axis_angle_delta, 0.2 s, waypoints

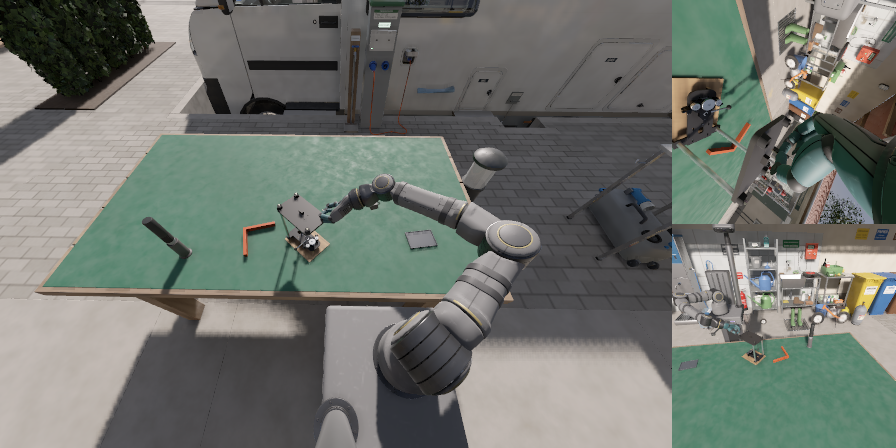R 465 214 226, 50 73 -46, -85 50 -14, 0, tips 15 34 90, 16 45 92, 5 37 59. Base. Head 1 55. Camera 12 160 799, 57 1 -82, 2 -100 0

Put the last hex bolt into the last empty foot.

position: -0.1 0.3 -0.2; rotation: 0.77 -0.29 0.57 0.9; thumb: 0.0 0.1 -0.1; index: 0.0 -0.1 -0.1; middle: 0.0 0.0 0.0
base: 0.0 0.0 0.0
